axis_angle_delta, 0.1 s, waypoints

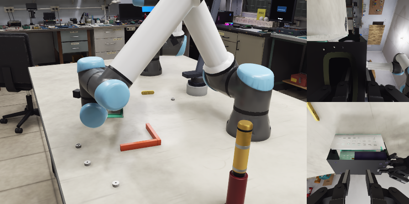R 305 61 242, 50 -24 -83, 40 91 -2, 30. L 476 98 136, -40 -92 1, 0 1 100, 22. Camera 755 1112 471, -40 -84 -36, -91 42 1

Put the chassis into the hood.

right position: 0.0 0.0 0.0
left position: 0.0 0.0 -1.0; rotation: -0.89 0.45 -0.06 0.6; gripper: 0.0
